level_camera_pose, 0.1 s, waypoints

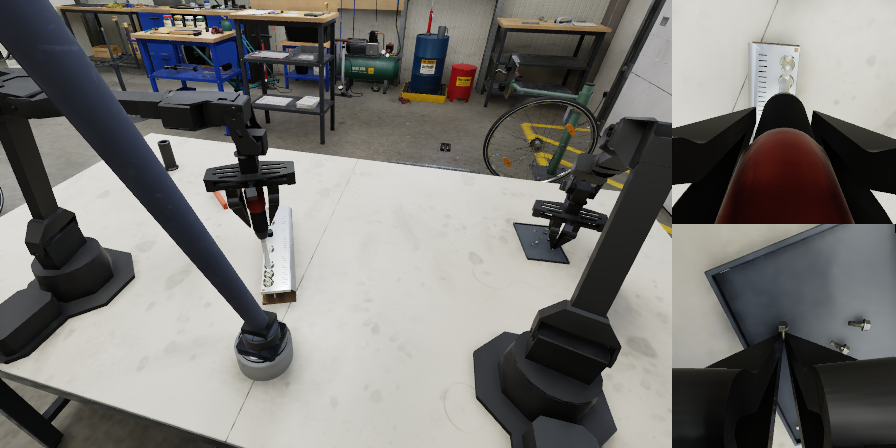R 553 556 653, 2 100 2, -90 0 43, 2. L -141 379 513, 3 100 0, -99 3 -15, 34. Camera 571, 0 60 80, 100 -1 0
R638639413502600502410500543002 L465595378503600500401503485034

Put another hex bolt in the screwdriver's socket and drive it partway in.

R638638413502600503410500544000 L465593380502600500401502485024
